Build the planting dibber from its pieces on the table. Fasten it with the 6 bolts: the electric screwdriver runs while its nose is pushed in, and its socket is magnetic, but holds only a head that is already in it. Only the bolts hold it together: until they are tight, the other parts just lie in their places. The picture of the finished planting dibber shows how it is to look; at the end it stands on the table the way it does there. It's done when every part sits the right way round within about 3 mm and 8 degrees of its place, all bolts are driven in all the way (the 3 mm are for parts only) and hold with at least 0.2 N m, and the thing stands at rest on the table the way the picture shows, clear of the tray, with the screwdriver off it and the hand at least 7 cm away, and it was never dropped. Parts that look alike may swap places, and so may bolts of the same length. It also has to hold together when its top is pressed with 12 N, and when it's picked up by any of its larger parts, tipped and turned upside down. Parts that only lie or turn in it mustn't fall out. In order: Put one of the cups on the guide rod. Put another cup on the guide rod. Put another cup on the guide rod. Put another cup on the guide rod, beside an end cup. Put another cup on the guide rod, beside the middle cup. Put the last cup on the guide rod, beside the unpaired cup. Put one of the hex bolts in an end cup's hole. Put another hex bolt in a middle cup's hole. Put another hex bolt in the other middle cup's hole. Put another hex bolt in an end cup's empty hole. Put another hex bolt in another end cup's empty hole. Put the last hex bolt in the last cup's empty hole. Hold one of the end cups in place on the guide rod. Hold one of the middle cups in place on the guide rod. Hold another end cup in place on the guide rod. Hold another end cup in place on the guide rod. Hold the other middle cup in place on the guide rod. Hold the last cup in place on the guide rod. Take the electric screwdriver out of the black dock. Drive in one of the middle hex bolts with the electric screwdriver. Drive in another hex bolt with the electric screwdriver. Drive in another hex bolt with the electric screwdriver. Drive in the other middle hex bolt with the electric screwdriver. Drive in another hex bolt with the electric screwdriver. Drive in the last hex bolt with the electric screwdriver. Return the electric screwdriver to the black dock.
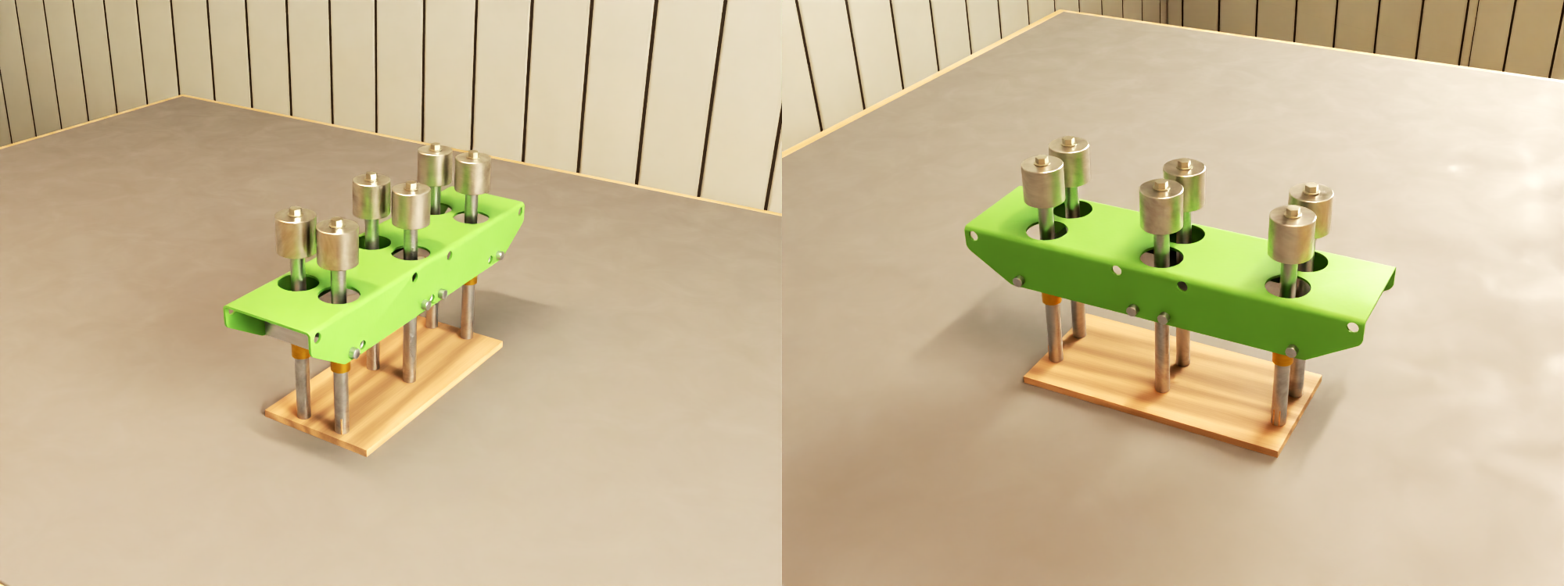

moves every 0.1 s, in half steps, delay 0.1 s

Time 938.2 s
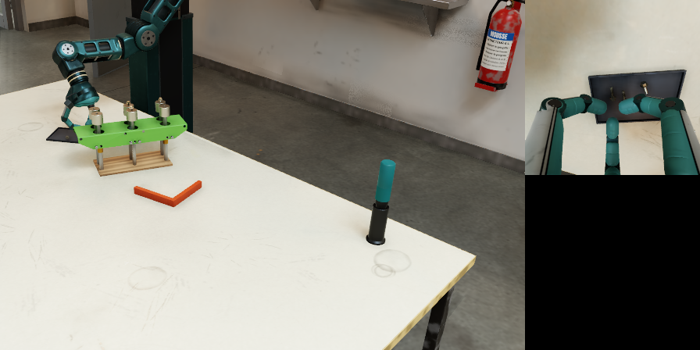C527 R373693690500600501424500565021t500482636i517510637m484509636e411629741

hold
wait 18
R499504494
R497510488500498500500
R498516489500496500500
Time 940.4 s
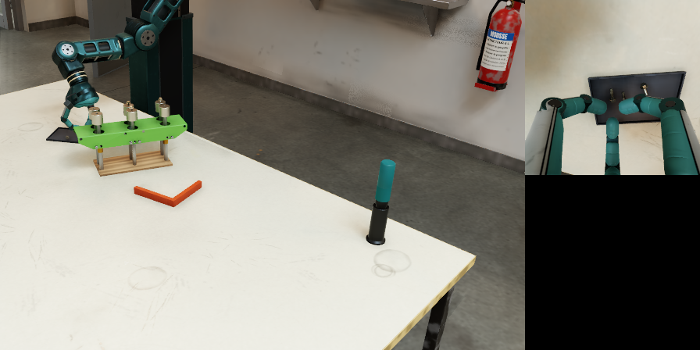C527 R372694689500600500424500565021t500482636i517510637m484509636e411628740

R499518494498496501500
R499520498
R500518500
R501512502
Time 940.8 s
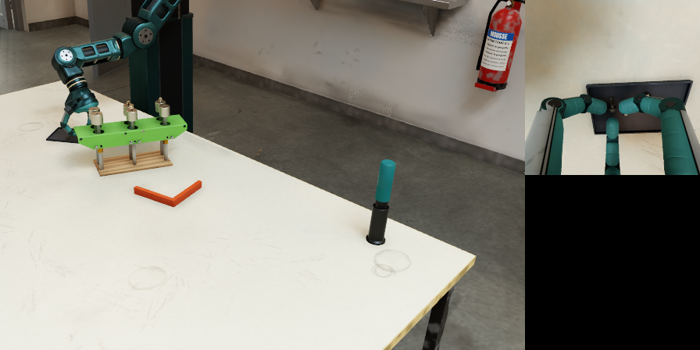C527 R372698687500600500423500564021t500482636i517510637m484509636e410627739

hold
hold
Rt500502500i498499500m502499500
Rt500505500i496497500m504498500
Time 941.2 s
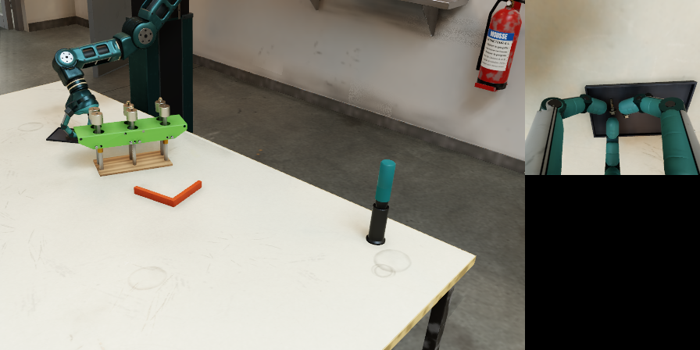C527 R372699688500600500423500564021t500482636i516509636m484509636e409626739

hold
Rt500504500i496497500m504498500
Rt500504500i496497500m504498500
Rt500504500i496497500m504498500
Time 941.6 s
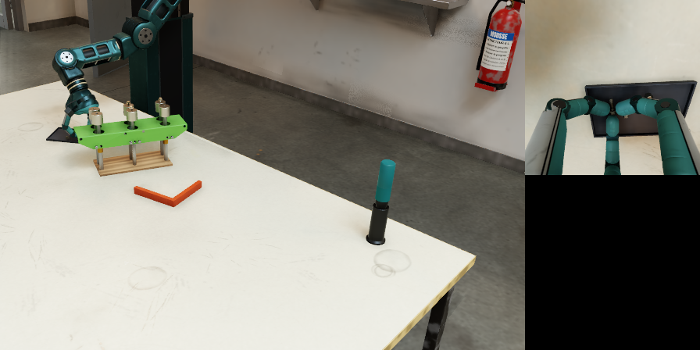C527 R372699688500600500423500564010t500487636i512507636m488507636e409626739

Rt500504500i496497500m504498500
Rt500504500i495497500m504498500
Rt500501499i498499498m501499499
R500502500t500503497i495497495m504498496
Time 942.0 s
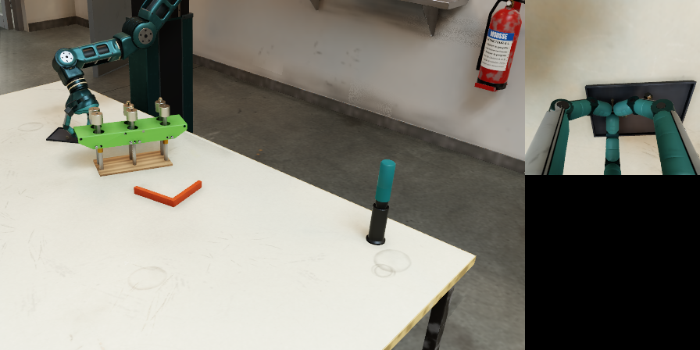C527 R372698688500600500423500564005t500490638i509505638m490506638e409626739

Rt500505495i493496493m507496494
hold
hold
R499500498
R498500497
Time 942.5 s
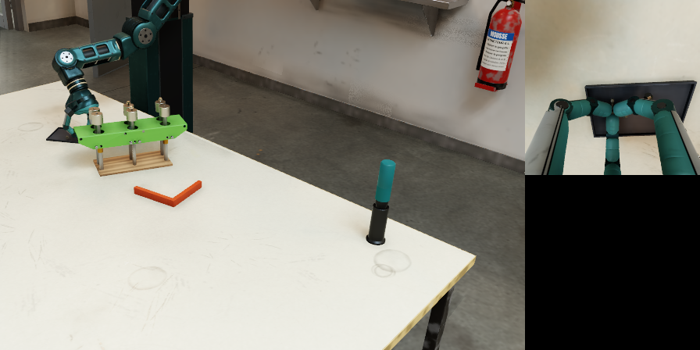C527 R372699688500600500423500564005t500490636i509505637m490506636e409626739

R498500492
R497500490
R497500490
R498500492t500504497i494497496m505497496
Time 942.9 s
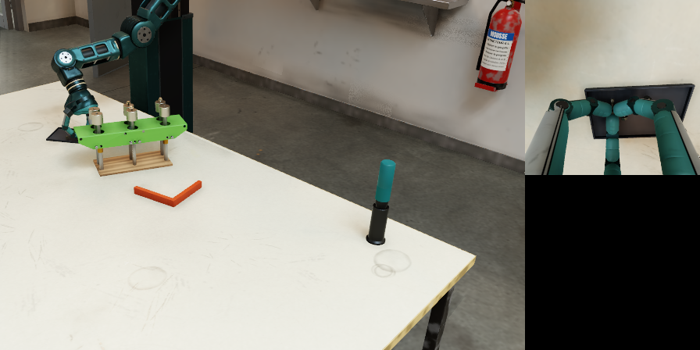C527 R372699686500600500423500564005t500490636i509505637m490506636e408625737

Rt500501499i498499499m502499499
Rt500499500i501500500m499500500
Ri501501500m499501500
Rt500498500i502501500m498501500
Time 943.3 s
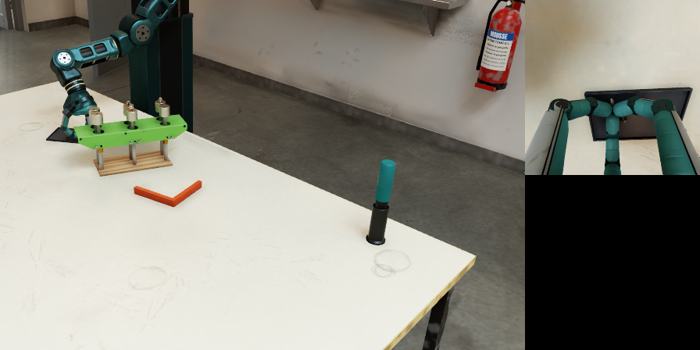C527 R371699685500600500423500564005t500489637i509505637m490506636e408624736

Rt500497500i503502500m497502500
Rt500493500i506503500m495503500
hold
Rt500496500
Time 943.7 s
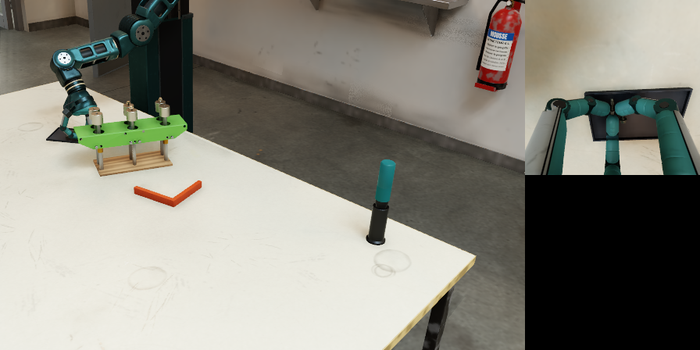C527 R371699685500600500423500564012t500486637i512507637m487507636e408624736

hold
R500502500
R500504500
R500508500
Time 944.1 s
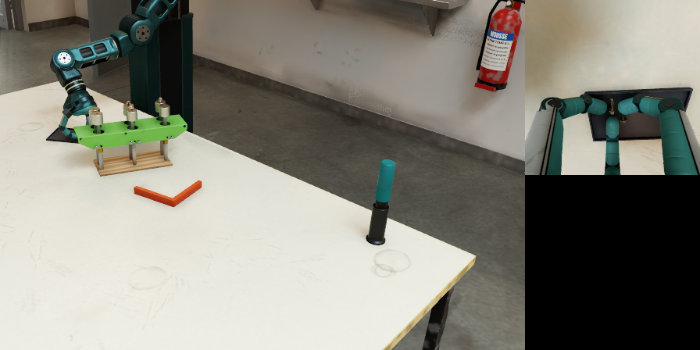C527 R371699685500600500423500564019t500482636i516509637m485509636e408624736

R500508500
R501508502
hold
hold
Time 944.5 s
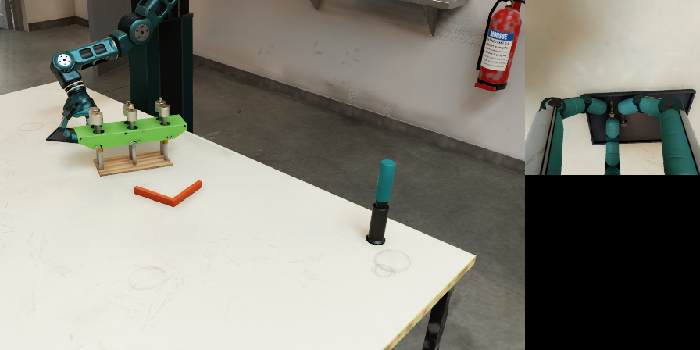C527 R371700685500600500423500564019t500482636i516509636m485509636e407623736

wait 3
Rt500504500i497498500m502499500
Rt500505500i496498500m504498500
Rt500505500i496498500
Rt500504500i496498500m504498500
